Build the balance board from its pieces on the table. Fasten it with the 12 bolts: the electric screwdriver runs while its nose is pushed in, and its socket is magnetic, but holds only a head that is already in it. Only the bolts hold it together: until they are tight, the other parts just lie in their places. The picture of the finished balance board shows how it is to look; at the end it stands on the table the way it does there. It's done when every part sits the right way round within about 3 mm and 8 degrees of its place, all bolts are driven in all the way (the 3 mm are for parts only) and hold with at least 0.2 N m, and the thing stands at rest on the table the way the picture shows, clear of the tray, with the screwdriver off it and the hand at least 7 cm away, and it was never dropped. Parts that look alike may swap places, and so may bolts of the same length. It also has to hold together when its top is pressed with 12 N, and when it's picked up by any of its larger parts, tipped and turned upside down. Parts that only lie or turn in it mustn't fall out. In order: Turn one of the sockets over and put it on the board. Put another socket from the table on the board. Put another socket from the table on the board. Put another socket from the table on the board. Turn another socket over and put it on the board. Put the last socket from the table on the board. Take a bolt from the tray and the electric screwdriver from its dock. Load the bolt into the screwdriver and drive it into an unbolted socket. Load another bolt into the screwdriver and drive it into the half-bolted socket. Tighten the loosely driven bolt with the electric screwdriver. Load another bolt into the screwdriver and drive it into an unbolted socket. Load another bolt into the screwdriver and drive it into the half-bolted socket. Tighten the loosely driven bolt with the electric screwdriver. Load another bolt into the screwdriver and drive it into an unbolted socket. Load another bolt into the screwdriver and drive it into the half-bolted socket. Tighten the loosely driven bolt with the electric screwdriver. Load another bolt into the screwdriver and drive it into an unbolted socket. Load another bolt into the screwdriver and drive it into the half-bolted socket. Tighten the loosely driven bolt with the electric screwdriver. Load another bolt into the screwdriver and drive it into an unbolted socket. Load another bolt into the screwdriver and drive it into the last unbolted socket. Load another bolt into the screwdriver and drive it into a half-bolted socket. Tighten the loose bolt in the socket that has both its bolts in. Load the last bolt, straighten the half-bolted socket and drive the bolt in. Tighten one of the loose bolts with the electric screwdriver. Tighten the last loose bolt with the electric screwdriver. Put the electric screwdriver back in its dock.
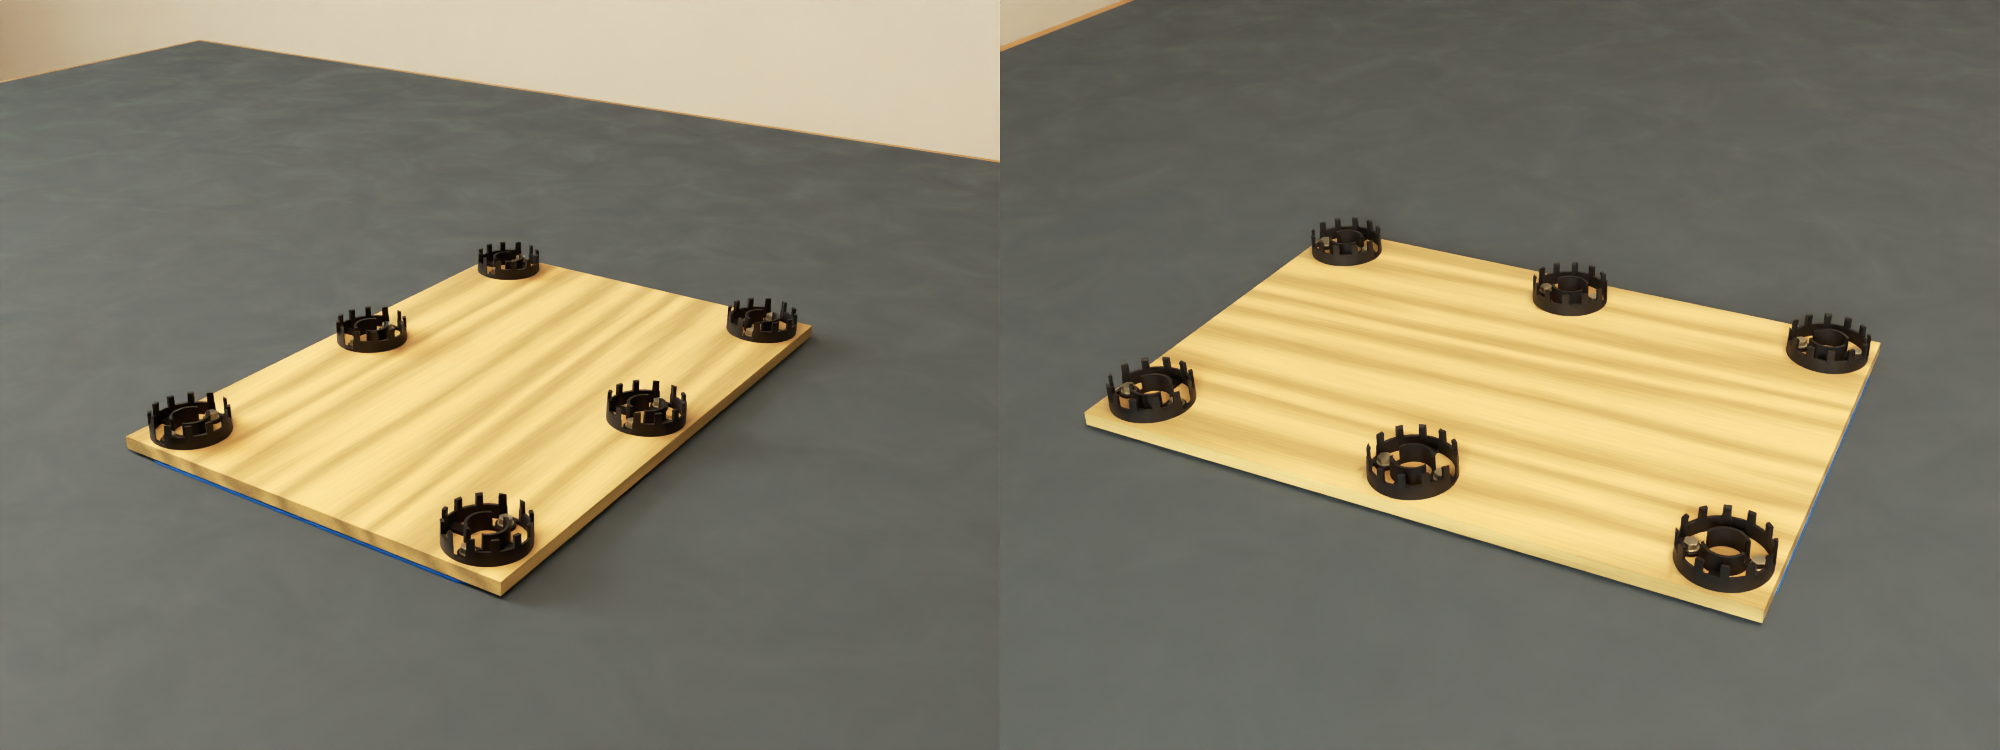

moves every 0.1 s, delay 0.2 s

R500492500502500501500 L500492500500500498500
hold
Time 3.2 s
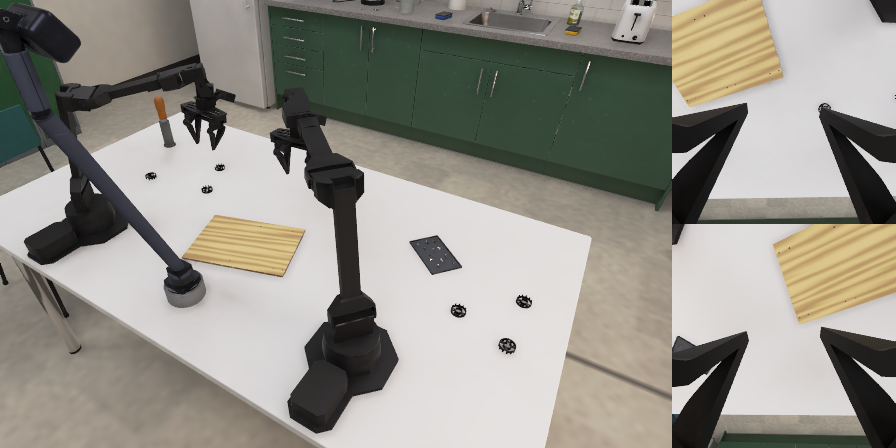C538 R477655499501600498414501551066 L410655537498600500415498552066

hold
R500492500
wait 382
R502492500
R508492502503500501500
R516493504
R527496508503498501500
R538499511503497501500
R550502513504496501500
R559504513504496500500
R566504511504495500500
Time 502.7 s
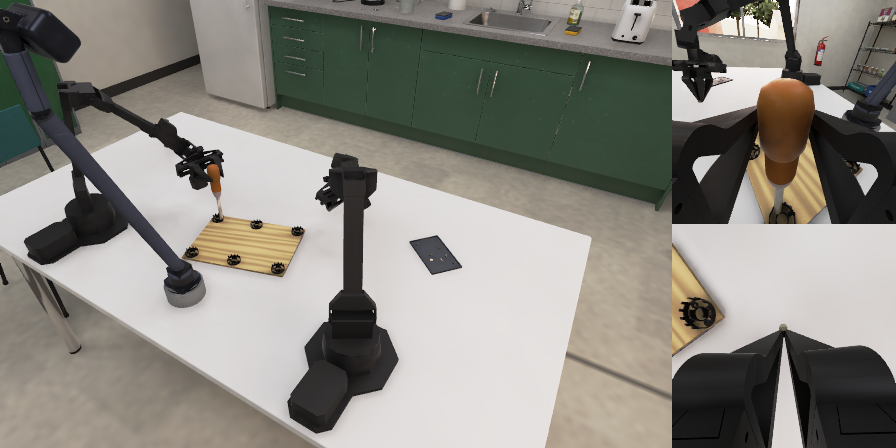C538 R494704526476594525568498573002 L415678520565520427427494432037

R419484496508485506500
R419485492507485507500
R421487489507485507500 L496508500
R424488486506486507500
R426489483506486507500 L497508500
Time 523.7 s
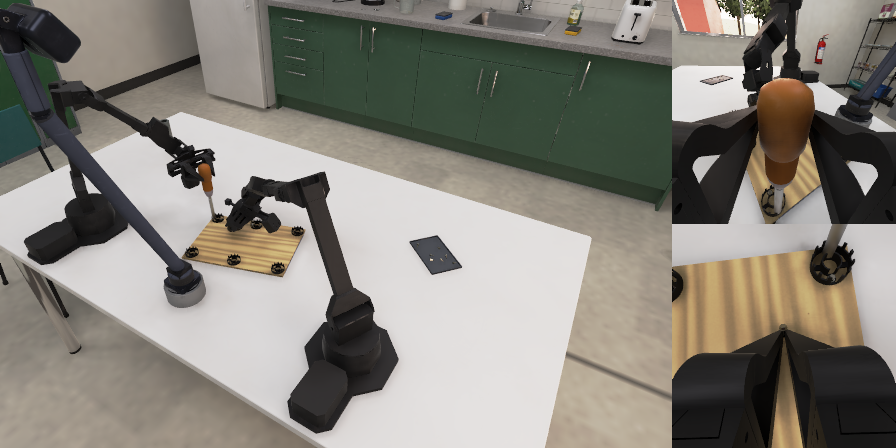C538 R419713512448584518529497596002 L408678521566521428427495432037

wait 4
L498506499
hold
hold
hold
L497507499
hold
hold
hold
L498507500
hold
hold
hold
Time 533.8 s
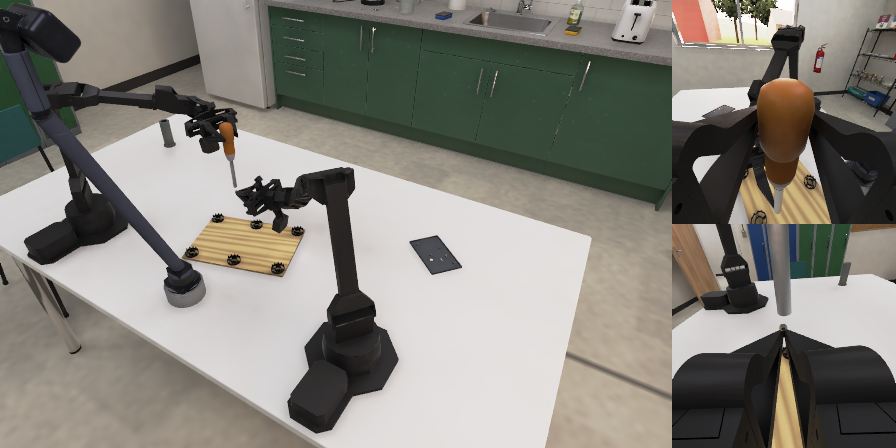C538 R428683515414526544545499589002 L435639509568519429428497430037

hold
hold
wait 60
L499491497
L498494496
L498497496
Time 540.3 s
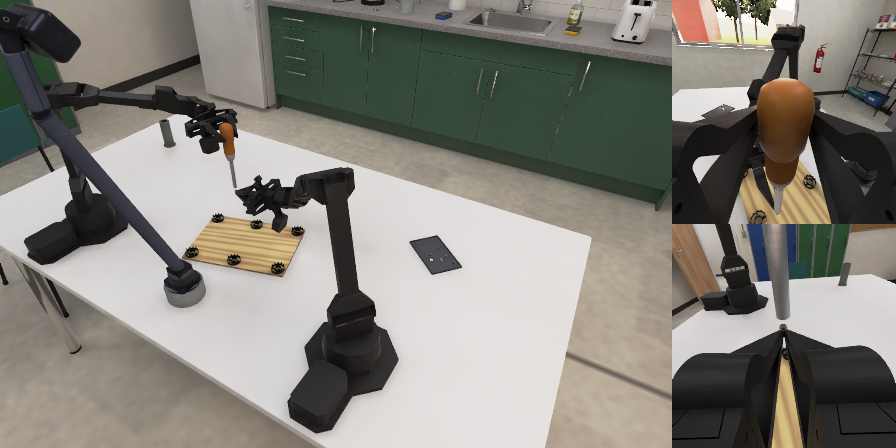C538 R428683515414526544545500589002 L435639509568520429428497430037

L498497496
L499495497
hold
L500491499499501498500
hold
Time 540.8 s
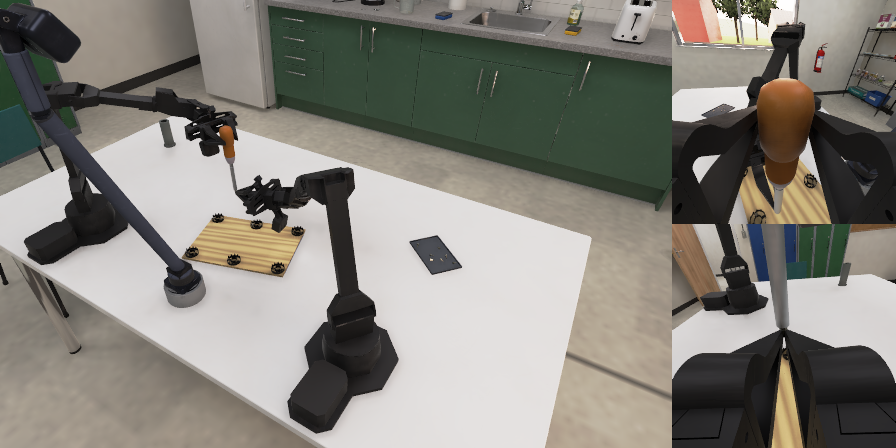C538 R428683515414526544545500589002 L434641509568519429428497430037

L500490498
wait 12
L499489498500498497500
L498490498500495497500
L498490498500490497500
L497488498501487496500
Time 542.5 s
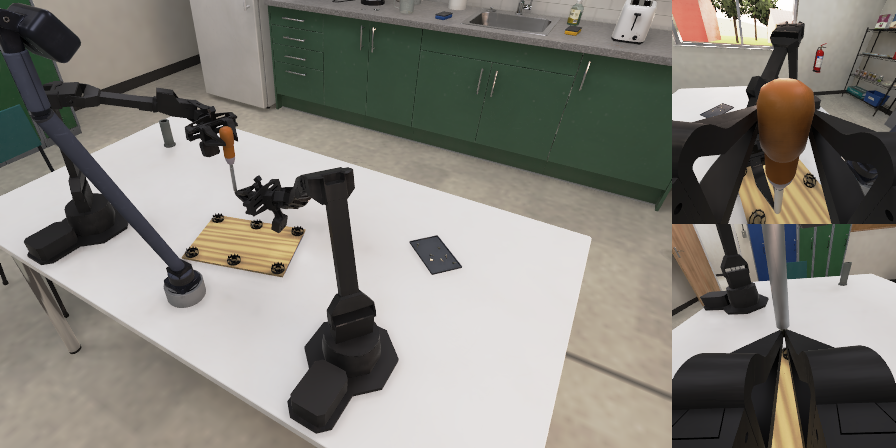C538 R428683515414526544545500589002 L434641509568520429428497431037

L498488499501484496500
L498488500501482496500
L497488500501481496500
L496488500501482496500
L496487501500486496500
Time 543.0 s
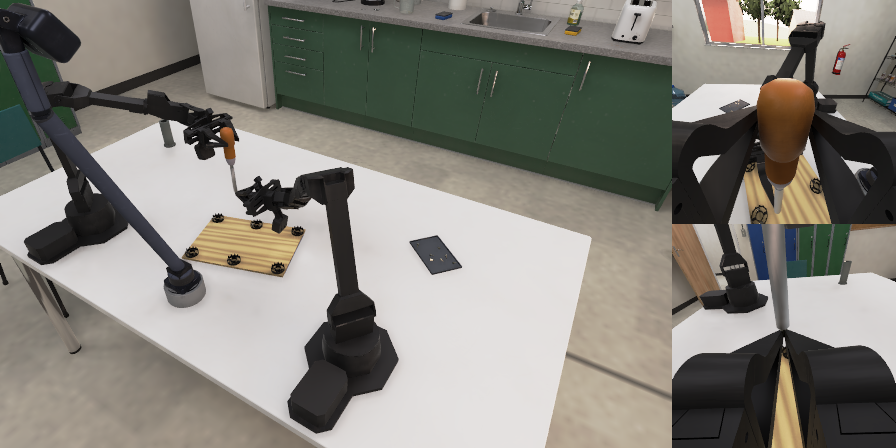C538 R428684515414527544545500589002 L435642510581520444444498417037

L496488501500490497500
hold
L496488500500497497500
hold
L496488499
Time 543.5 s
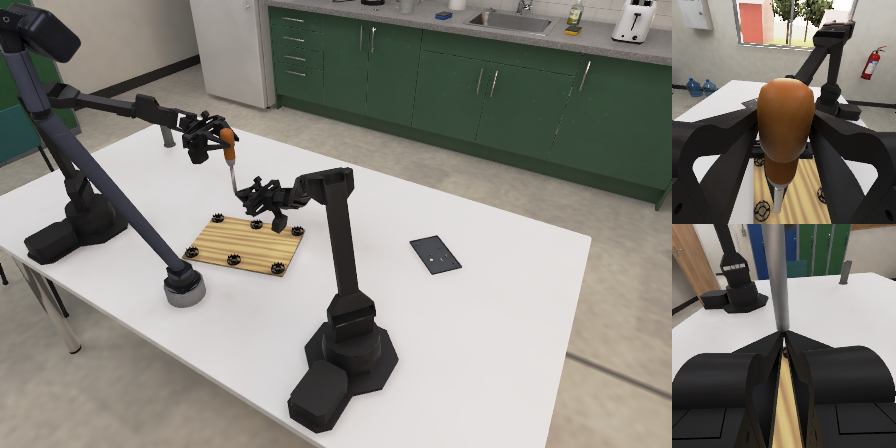C538 R428684515414527543545500589001 L435642510589519458458499409037

hold
hold
hold
hold
hold
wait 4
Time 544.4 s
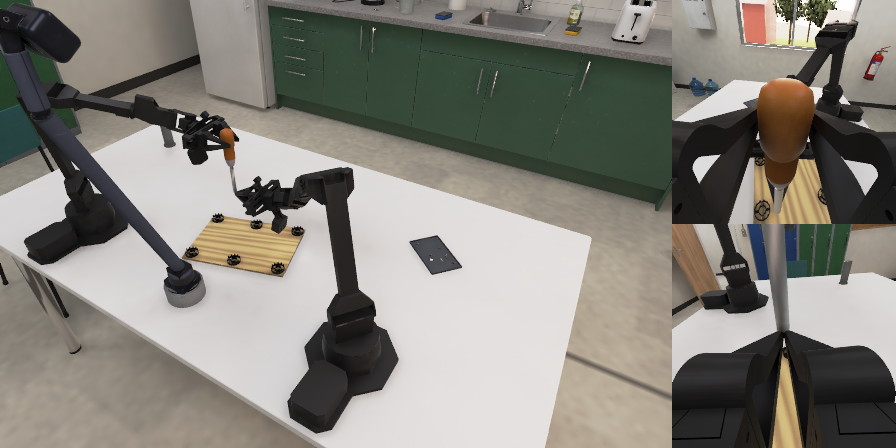C538 R428684515414527543545500589001 L435642511589519459458499409037

hold
hold
hold
hold
hold
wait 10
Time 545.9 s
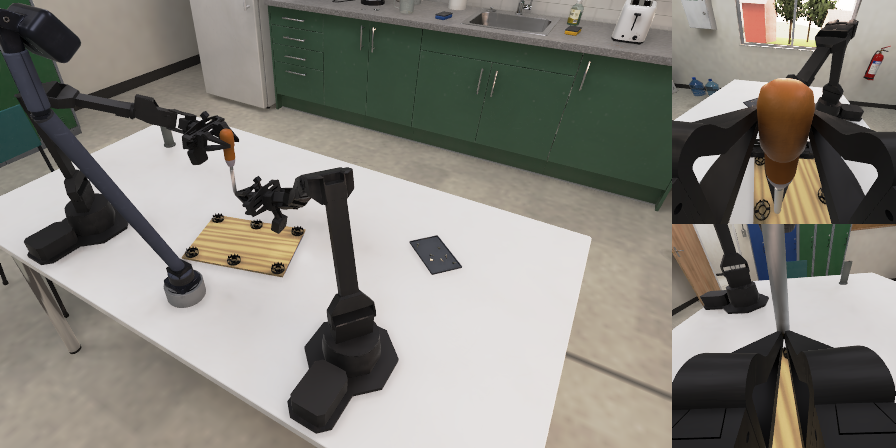C538 R428684515414526543545500589001 L435642510589520459458499409037

hold
hold
hold
hold
hold
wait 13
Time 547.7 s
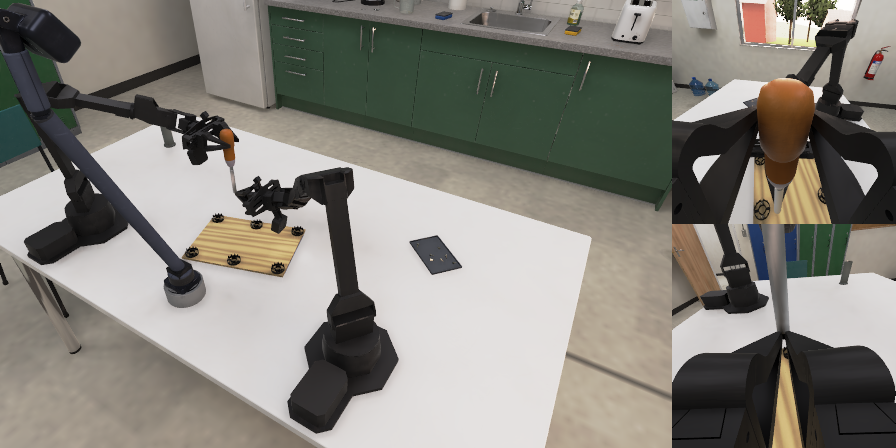C538 R428684515414526543545500589001 L435643510589520459458499409037

hold
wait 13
R499486503502500502515
hold
hold
hold
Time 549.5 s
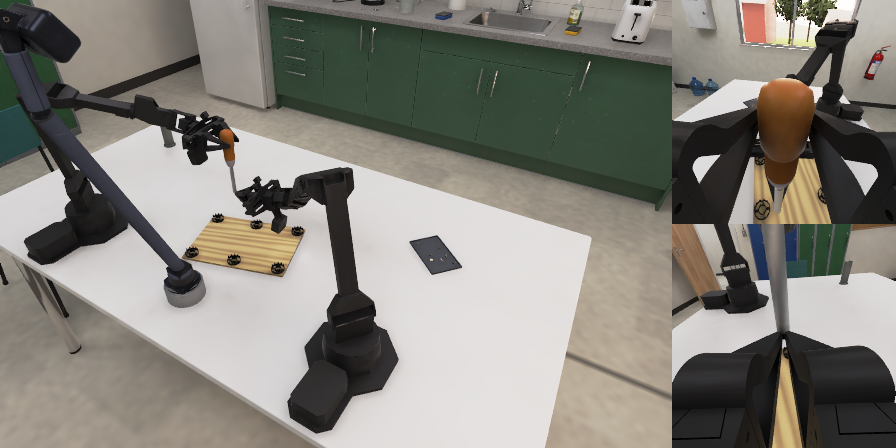C538 R428684515414527543545500589005 L435643510589520459458499409037

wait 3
R502484502503500502500
R507483500504500502500
R515483498
R524484495505500501500
R535485496506499499500 L499485496500501496500
R544487496506498496503 L502485491500503496500
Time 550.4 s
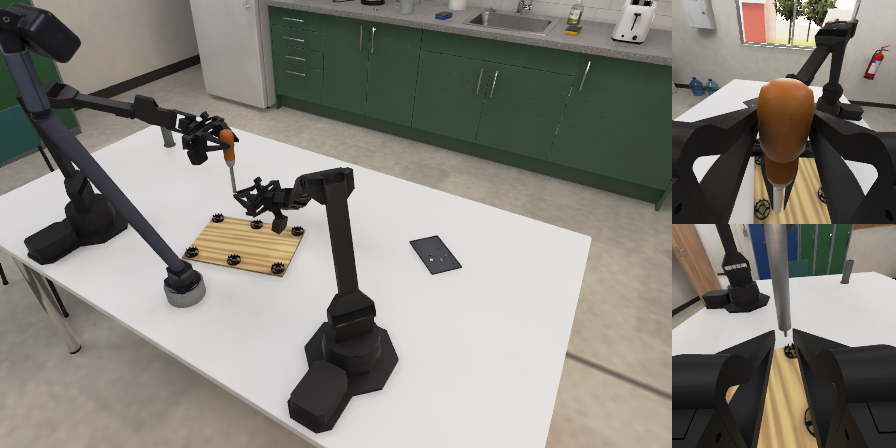C538 R428684514414527543544500590016 L435643510589520459458499409037

R553487501507496492500 L504488483500507496500
R559487507509495488500 L506492474500511496500
R565491511510494484495 L506497463500515496500
R569497511510493481500 L505503454500518497500
R572499513509494479500 L503508446500521497500
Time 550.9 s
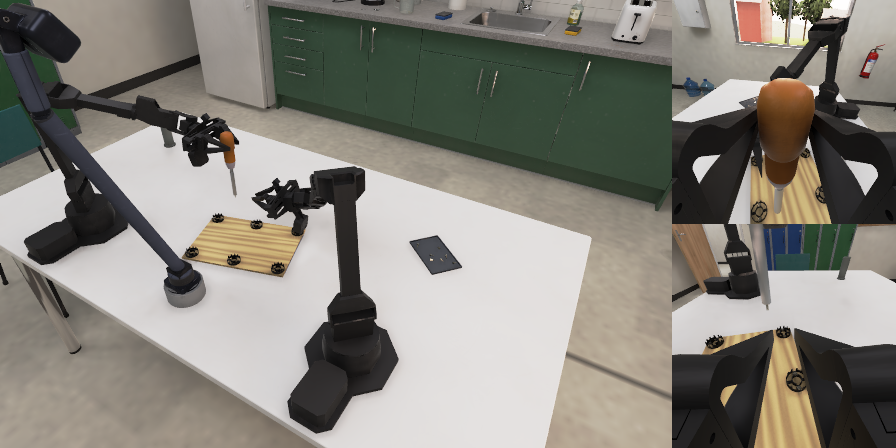C538 R447686513415534540540492591017 L436644506586520453453499412037

R573501513507494478500 L502510440500523497500
R573501511505495478500 L499512439499524497500
R572501507504496478500 L496512439498524496500
R574503503502497478503 L493513444498522496500
R576503501501498478500 L492513450497520496500
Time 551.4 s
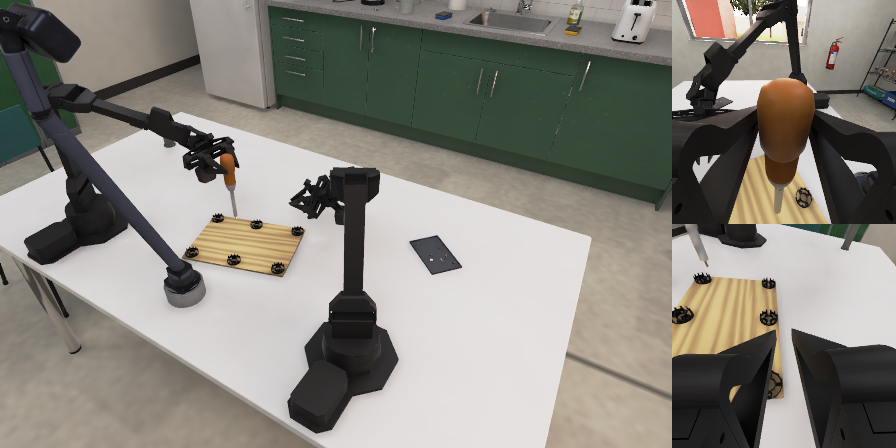C538 R475692516424556535527478594014 L436654486570522432430499428037

R579500499500499478495 L490515461497516497500
R581499497500500479500 L487518471497513498500
R582497495499501479500 L489517483497508499500
R582496493498501479500 L491516493
R581495491497502479500 L495510499
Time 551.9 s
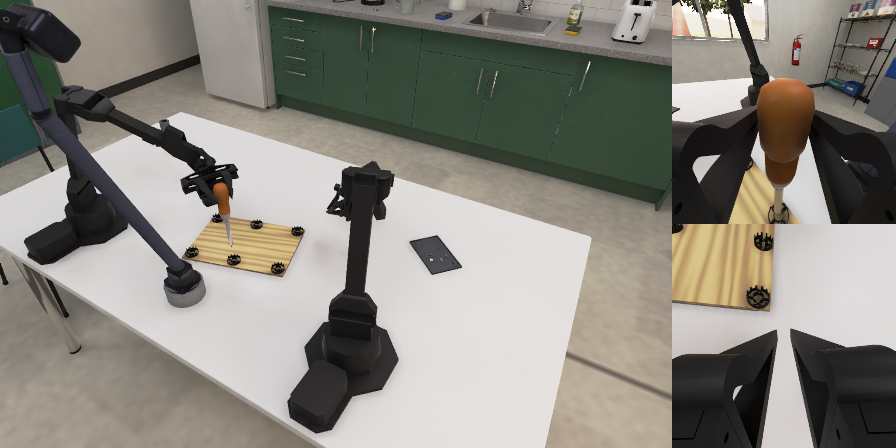C538 R501698514440574530518475595012 L432665471552521417416498446037

R578494488496502479500 L499503500
R576494484496503480500 L501497501
R574493481495503480503
R574492478495504480500
R575490476494505480500
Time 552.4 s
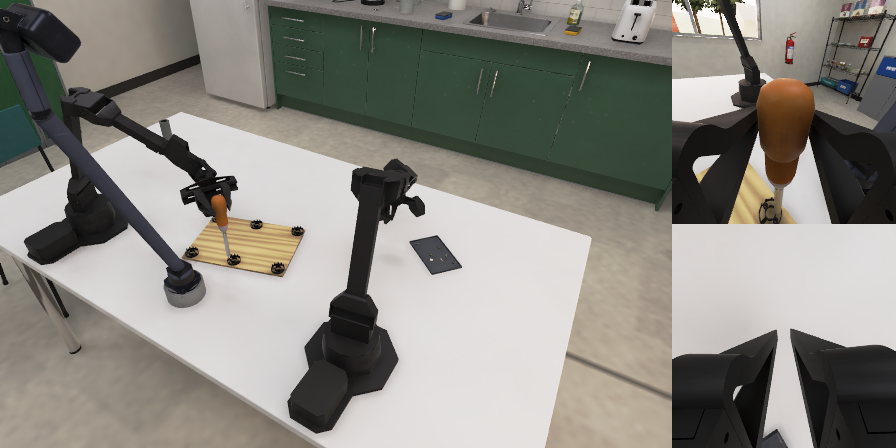C538 R533701507465591523513480597012 L429672469549521415414497450037

R575487474494505480494
R575485474494505480500
R570489475494505482500
R564496476493505484500
R551506477493504487500
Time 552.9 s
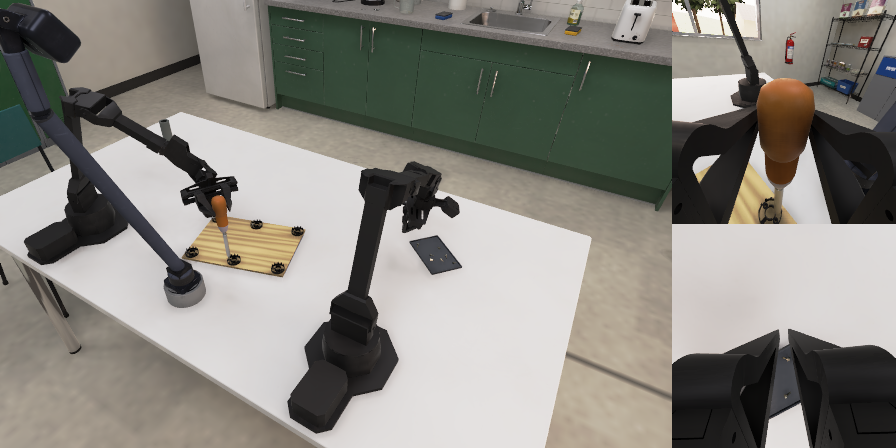C538 R560702496489599512514489598008 L429672469549521415414497450037

R538515478494503490500
R525518484
R515521490498502496500
R508519495
R505514498500501499500
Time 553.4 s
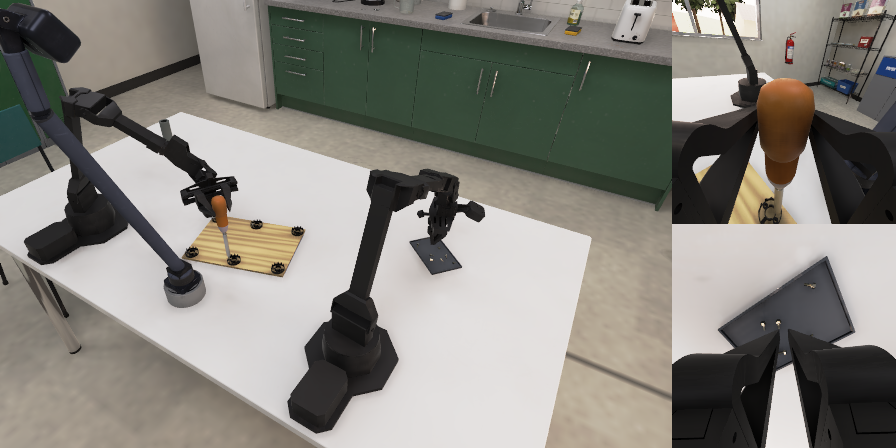C538 R576707487503600504516496599008 L429672469549521415414497450037

R503507500
hold
hold
hold
R502497500
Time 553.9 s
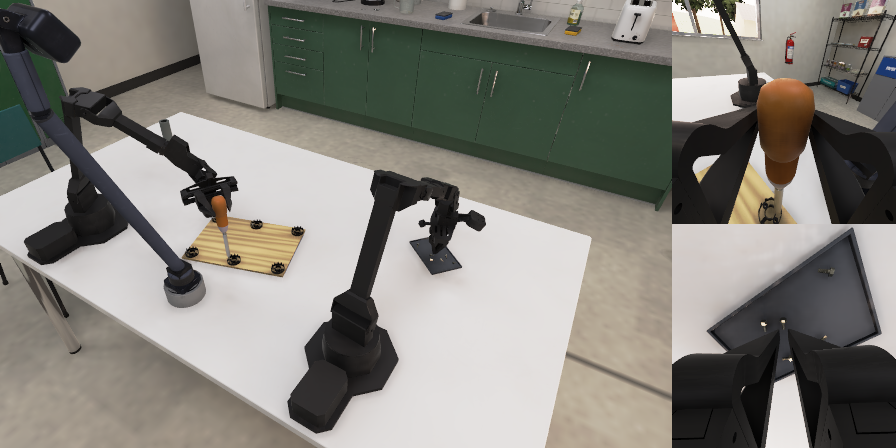C538 R577712486504600502517497599008 L429672469549521415414497450037

hold
hold
hold
hold
hold
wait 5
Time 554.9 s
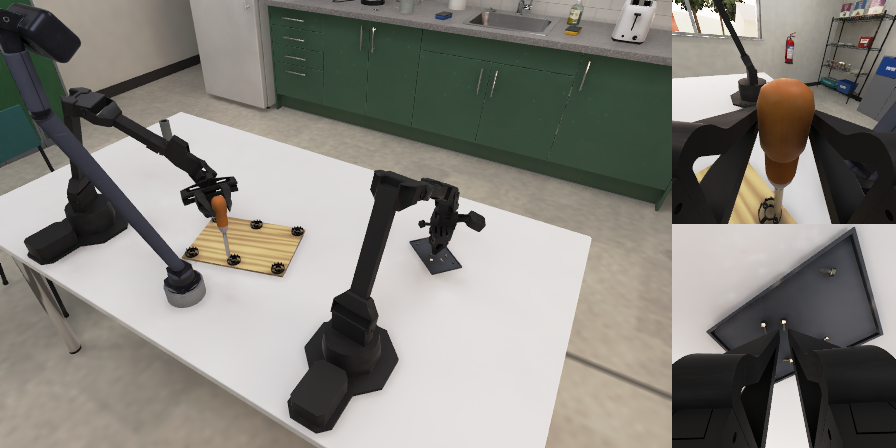C538 R577713486504600502517497599008 L429672469549521415414497450037

hold
hold
hold
hold
hold
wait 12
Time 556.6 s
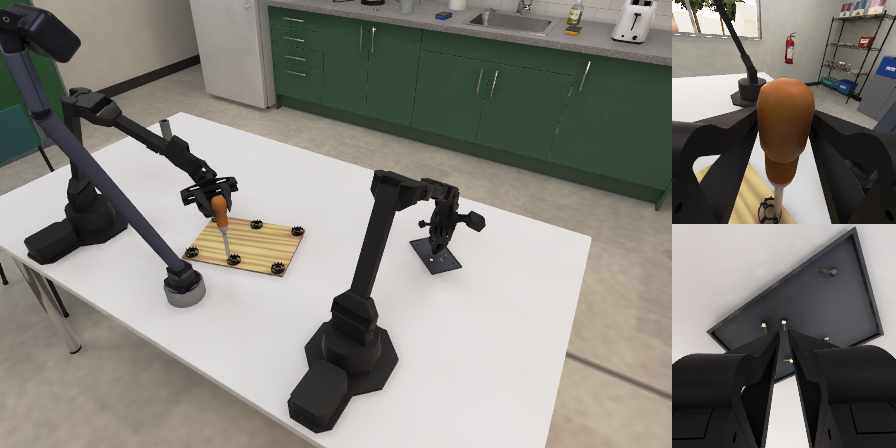C538 R577713486504600502517497599008 L429673469549521415414496450037

hold
hold
hold
hold
hold
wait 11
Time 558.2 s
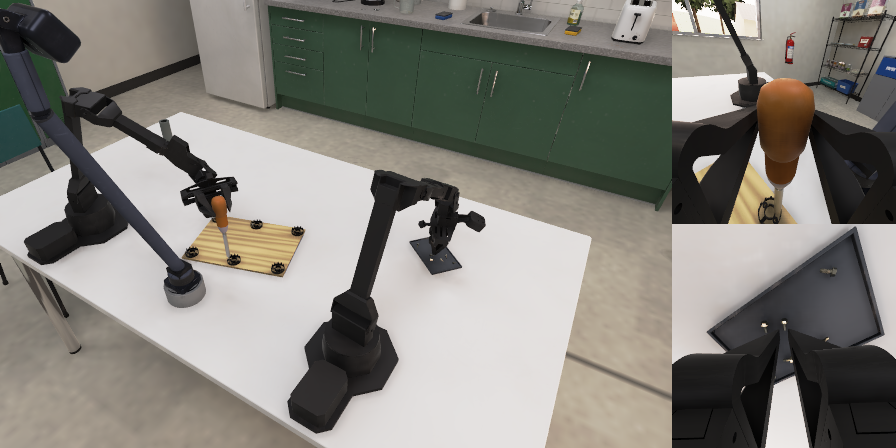C538 R577713486504600502517497599008 L429673469549521415414496450037

hold
L502490502
L501492503
L501494504
L500496506
R502498502 L500497507
R500502504 L500498506
R499504505 L500498505
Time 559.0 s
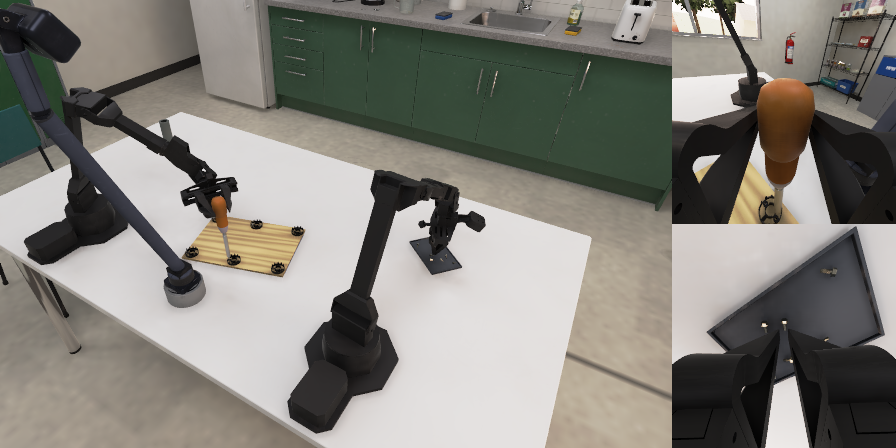C538 R577713486504600502517497599008 L429674470549521415414497450037

R498505504 L501497503
R498503503
R498501502 L502493501
R499500502
R499499502 L502492501
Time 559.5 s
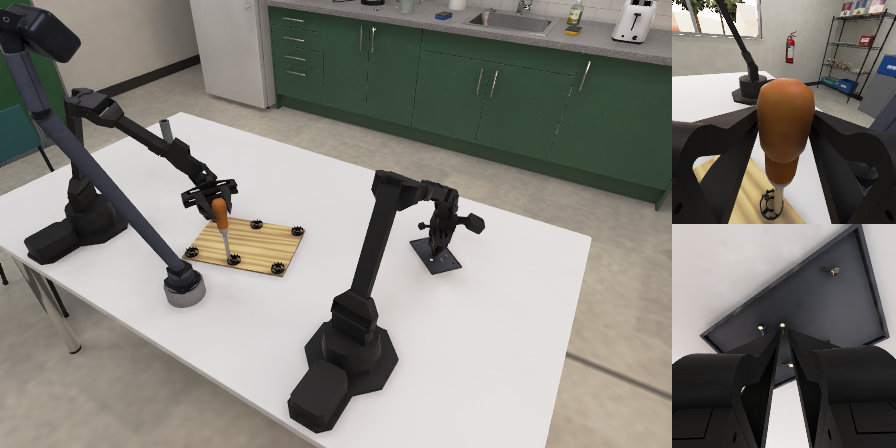C538 R577715486504600502517497598008 L429676471549521415414497450037

L501492501499500498500
hold
hold
hold
hold
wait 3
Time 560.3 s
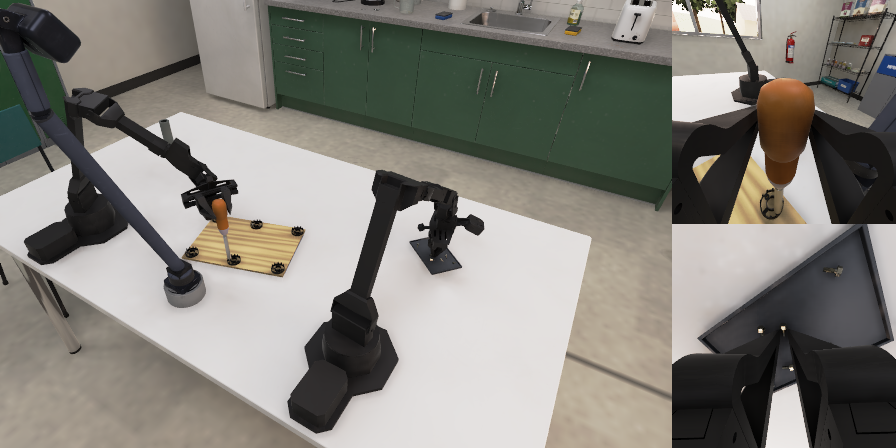C538 R577716486504600502517497598008 L429676471549521415414497450037

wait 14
R499497502501500499492
L501492499
L500493497
hold
L500494497
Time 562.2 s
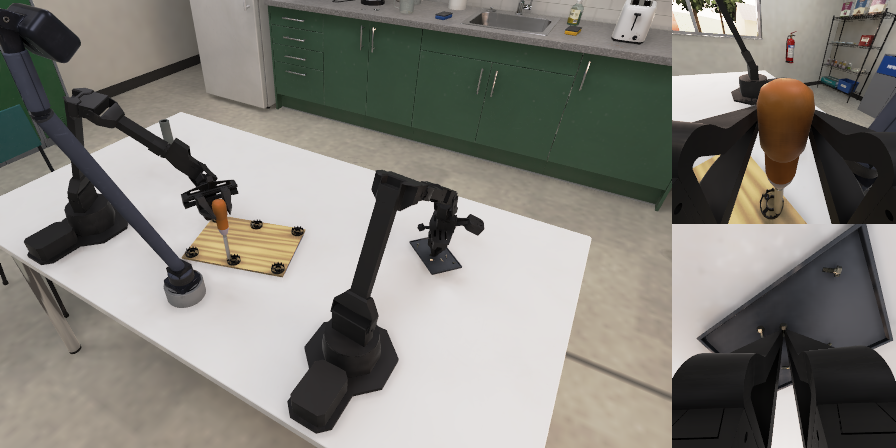C538 R577716486504600503517497598002 L429676471549521415414497450037

L500494498
hold
L501494499
hold
hold
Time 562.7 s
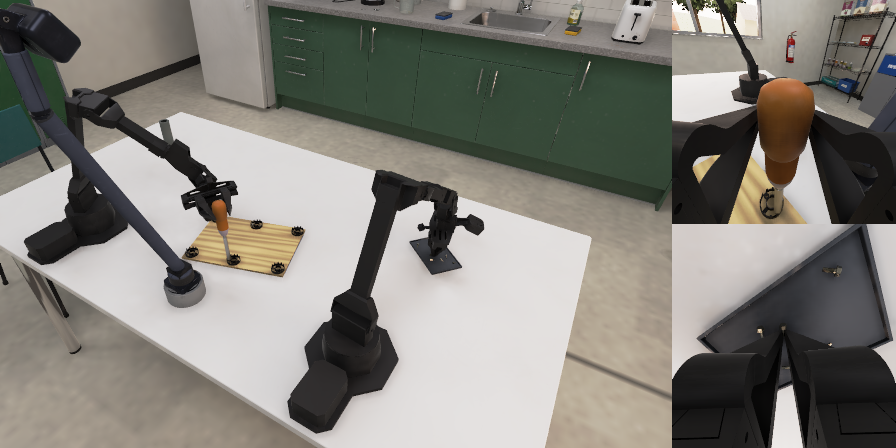C538 R577716486504600503517497598002 L428677470549521415414497449037

L500494499
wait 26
R500495503 L500494499
R502485505502500498500 L499496499
R504475508504500498500 L499500499500500499500
R502466509 L498503499500501500500
R500459512506500497500 L497507498501501501500
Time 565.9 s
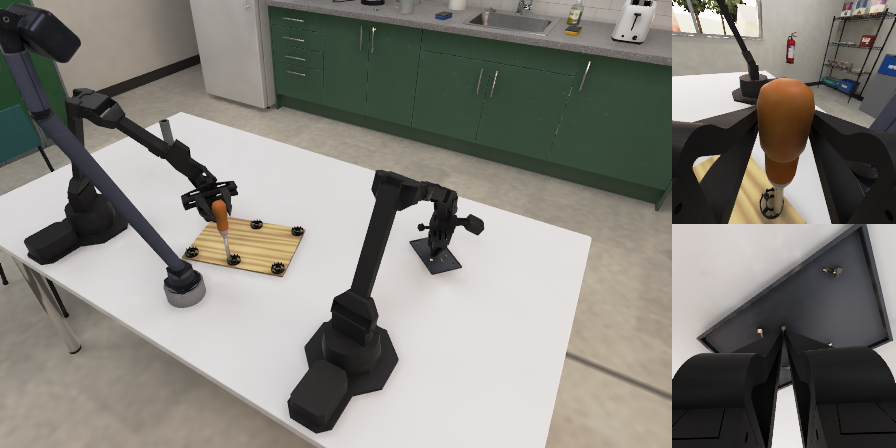C538 R577716486504600503517497598002 L428677470549521415414497449037

R492456515507500498500 L497509498
R481458519507499499500 L497511498
R467465524508499501500
R455473528508498503500
R444478532509498504500 L497509498502501501500
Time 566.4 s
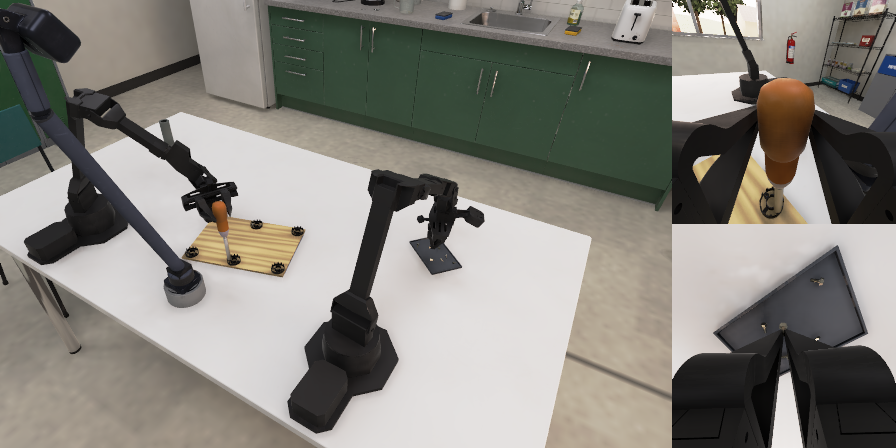C538 R575708487503600504518495598002 L428678470549520415414497450037

R436483531509498506500
R431485530509498507500
R429487527509498507500 L497506499
R428489523509499508500 L499498499501501499500
R427490519509499508500 L501489499500500497500
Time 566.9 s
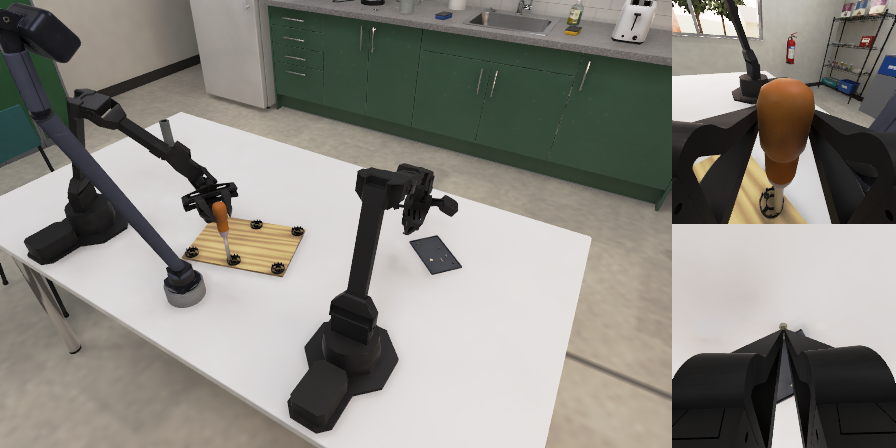C538 R551704499494599512516489598002 L428678470549520415414497450037

R427489516508499509500 L503484499
R426489514507499509500 L504481499500500496500
R425487510506499510500 L504482498
R424486506506499510500
R425486500505500511500
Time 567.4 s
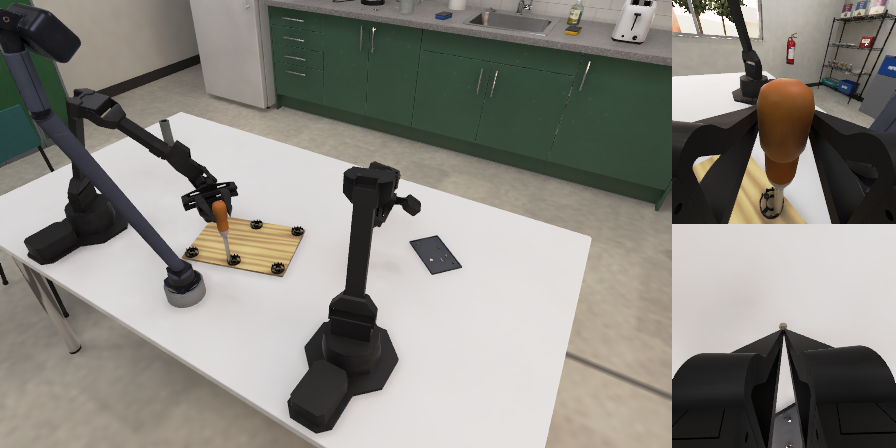C538 R523704505482597519516484597002 L428677471549520415414497449037

R425487495505500511500
R425488491504500511500
R425487488503500511500
R426487485502501511500
R429487482501501512500 L503483499
